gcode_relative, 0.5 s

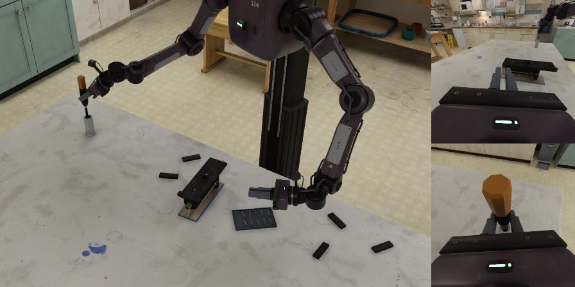R 596 -485 191, 50 -58 -64, -76 -64 0, 28. L 414 367 168, 63 -77 -10, -77 -63 -10, 10. Base. Camera 1302 1258 1332, -50 -62 -61, -78 62 1

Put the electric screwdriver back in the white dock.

T1 G91 G1 X0.2 Y0.1 Z-38.8 A0.0 B0.2 C-0.1 S0.0
